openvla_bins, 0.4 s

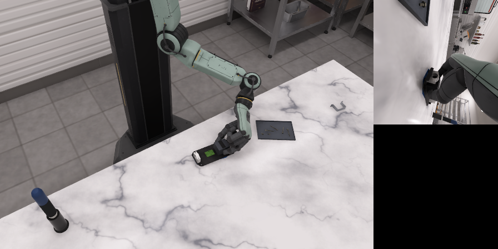R 138 80 1200, -74 65 18, 44 67 -59, 21, tips 19 28 148, 20 83 150, 8 54 76, -14 51 68. Camera 996, 0 -65 -76

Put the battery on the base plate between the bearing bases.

128 128 128 128 128 128 71 127 118 129 127 138 129 128 128 132 128 127 132
